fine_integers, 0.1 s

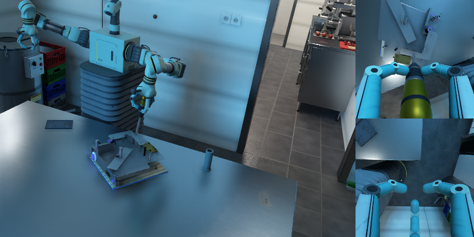R 356 -369 348, 0 0 -100, -34 -94 0, 36, tips 0 -26 133, 23 13 133, -22 13 133. L 476 536 284, 7 -15 -99, 33 -93 17, 28, tips 0 21 132, 19 -10 132, -20 -12 133. Base. Camera 1734 1353 1025, -80 -39 -46, -49 86 11
35577,-36874,34828,-30931,5426,73,3594,0,-2597,13265,2270,1331,13272,-2208,1302,13257,47578,53554,28393,29361,4998,620,2803,0,2129,13166,1915,-989,13227,-2011,-1158,13270,0,0,0

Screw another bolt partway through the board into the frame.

35577,-36880,34830,-30917,5424,81,3602,0,-2591,13269,2342,1365,13273,-2227,1319,13270,48075,59587,27303,30012,7017,306,1357,0,548,12011,-323,235,11344,333,-24,11300,1,0,2
